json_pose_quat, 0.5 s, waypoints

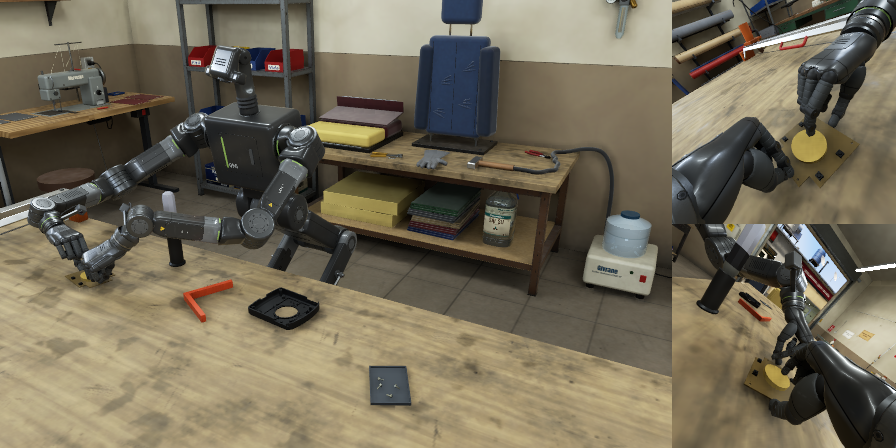R 622 -160 29, 8 49 -87, 15 86 49, 25, tips 15 19 125, 15 74 125, 6 44 74, -10 40 66, -21 39 60. L 639 -78 16, -5 -30 -95, -88 47 -10, 0, tips 10 -43 119, 18 -27 114, 6 -45 62, -10 -44 55, -22 -42 50. Base. Camera 1431 1193 734, -78 -49 -39, -53 85 -2
{"right": {"position": [0.622, -0.160, 0.029], "rotation": [0.022, 0.082, 0.964, 0.254], "gripper": 0.025, "thumb": [0.015, 0.019, 0.125], "index": [0.015, 0.074, 0.125], "middle": [0.006, 0.044, 0.074], "ring": [-0.010, 0.040, 0.066], "little": [-0.021, 0.039, 0.060]}, "left": {"position": [0.639, -0.078, 0.016], "rotation": [0.099, 0.501, -0.851, 0.119], "gripper": 0.000, "thumb": [0.010, -0.043, 0.119], "index": [0.018, -0.027, 0.114], "middle": [0.006, -0.045, 0.062], "ring": [-0.010, -0.044, 0.055], "little": [-0.022, -0.042, 0.050]}, "base": [0.000, 0.000, 0.000]}

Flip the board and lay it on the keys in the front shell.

{"right": {"position": [0.625, -0.140, 0.031], "rotation": [0.021, 0.082, 0.963, 0.255], "gripper": 0.020, "thumb": [0.015, 0.024, 0.124], "index": [0.015, 0.070, 0.125], "middle": [0.006, 0.044, 0.072], "ring": [-0.010, 0.040, 0.065], "little": [-0.021, 0.039, 0.058]}, "left": {"position": [0.640, -0.077, 0.016], "gripper": 0.001, "thumb": [0.015, -0.026, 0.123], "index": [0.018, -0.041, 0.122], "middle": [0.006, -0.045, 0.063], "little": [-0.021, -0.042, 0.050]}}
